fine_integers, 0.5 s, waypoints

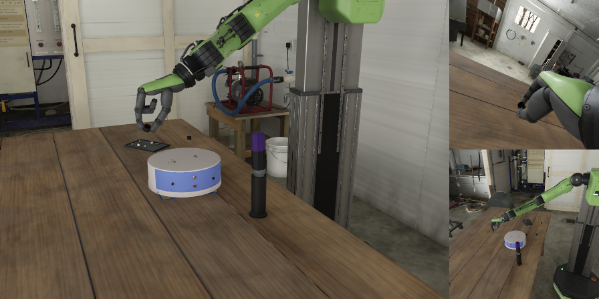R 428 -748 242, 15 -30 -94, -2 -95 30, 5, tips 16 32 124, 16 60 125, 7 45 66, -10 41 59. Base. Camera 1460 -830 508, -92 24 -31, 26 97 -1
42787,-74839,24188,28264,55,2146,498,1559,3247,12399,1588,6038,12475,653,4452,6618,-1000,4145,5914,0,0,0

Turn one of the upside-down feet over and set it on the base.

48749,-70160,24916,28770,1709,2556,0,1629,3664,12228,1638,5667,12361,649,4450,6603,-997,4125,5929,5,0,-807
